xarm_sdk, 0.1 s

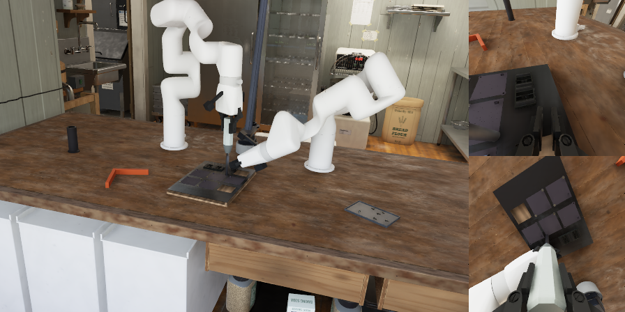R 334 3 213, 0 1 -100, -55 -84 -1, 34. L 266 22 42, -26 -80 -54, -95 31 0, 12. Camera 1652 373 604, -91 -24 -35, -27 96 5
right.set_servo_cartesian([334.4, 3.2, 213.5, -179.5, 0.4, -33.2])
right.set_gripper_position(321)
left.set_servo_cartesian([266.0, 22.3, 42.0, 180.0, -57.3, -108.1])
left.set_gripper_position(114)

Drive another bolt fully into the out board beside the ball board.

right.set_servo_cartesian([334.4, 3.3, 209.5, -179.7, 0.1, -33.2])
right.set_gripper_position(0)
left.set_servo_cartesian([266.0, 22.3, 40.0, 179.8, -57.0, -107.8])
